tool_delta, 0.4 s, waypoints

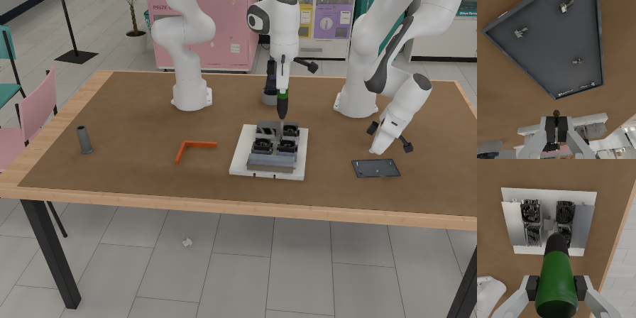R 128 648 1302, 1 100 1, -13 1 -99, 37. L 440 866 1243, -39 92 6, -39 -10 -92, 2. Camera 939, -2 59 81, 100 3 0

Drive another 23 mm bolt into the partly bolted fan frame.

R500500502500500500463 L493502500499488467502
